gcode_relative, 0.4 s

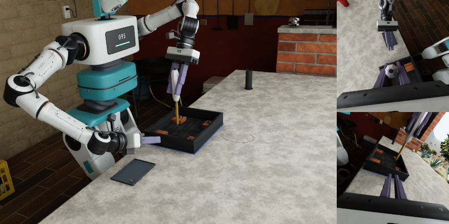R 434 -230 78, 22 91 -35, 94 -10 31, 11. L 452 -103 234, -9 -42 -90, -98 21 0, 28. Base. Camera 1050 -1151 637, -48 80 -38, 87 49 -5

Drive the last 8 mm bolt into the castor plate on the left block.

T1 G91 G1 X3.3 Y-33.8 Z-8.2 A-21.2 B-14.8 C11.9 S11.3
T2 G91 G1 X21.3 Y88.5 Z-4.7 A0.0 B0.0 C0.0 S0.0
